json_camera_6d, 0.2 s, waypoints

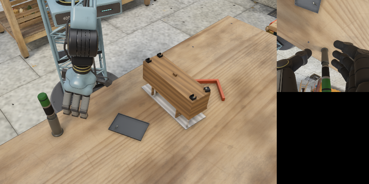R -214 45 956, -19 69 70, -14 69 -71, 57, tips 0 -43 176, 30 36 178, 0 37 178, -30 37 178. Base. Camera 1638, 0 -71 -71
{"arm": {"position": [-0.214, 0.045, 0.956], "rotation": [0.972, 0.233, 0.030, -0.143, 0.690, -0.709], "gripper": 0.057, "thumb": [0.000, -0.043, 0.176], "index": [0.030, 0.036, 0.178], "middle": [0.000, 0.037, 0.178], "ring": [-0.030, 0.037, 0.178]}, "base": [0.000, 0.000, 0.000]}

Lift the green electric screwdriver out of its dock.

{"arm": {"position": [-0.270, 0.060, 0.959], "rotation": [0.969, 0.248, 0.015, -0.164, 0.682, -0.712], "gripper": 0.056, "thumb": [0.000, -0.041, 0.176], "index": [0.030, 0.037, 0.177], "middle": [0.000, 0.038, 0.178], "ring": [-0.030, 0.039, 0.178]}, "base": [0.000, 0.000, 0.000]}
